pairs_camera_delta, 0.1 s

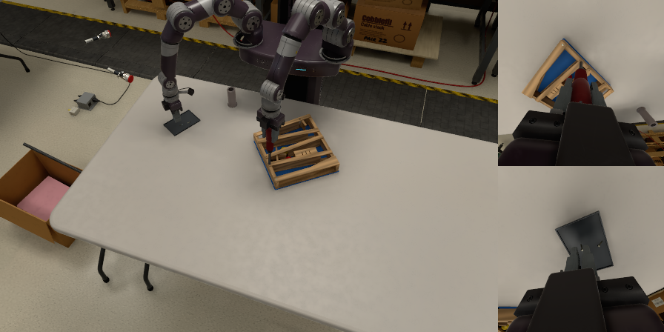R -331 -220 1871, 4 62 78, -49 -67 56, 10. L 81 -114 1555, 2 63 77, -78 -48 41, 33. Base. Camera 1372, -4 -62 -78

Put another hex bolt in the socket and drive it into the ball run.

R: position x=+0 y=+0 z=+0 grip=+1 | L: position x=+1 y=+3 z=+5 rotation rx=+0.1 ry=+0.1 rz=+0.0 grip=-9 | base forward=+0 left=+0 turn_left=+0.0
